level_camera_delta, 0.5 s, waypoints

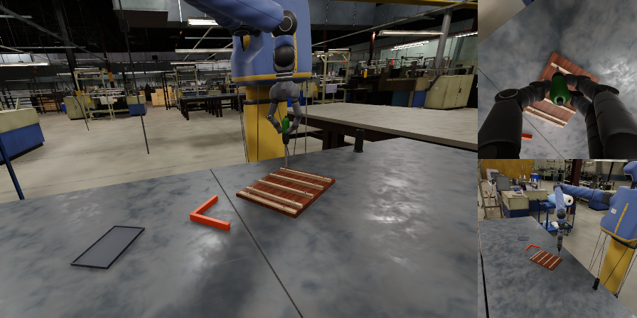R 173 176 884, 3 100 1, 96 -2 -27, 16, tips 0 -20 176, 15 21 178, -15 15 177. Base. Camera 374, -2 31 95, 100 6 0

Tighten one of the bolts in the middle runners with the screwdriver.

R476478472500500500485t500523490i500476490m500484493 B500500500
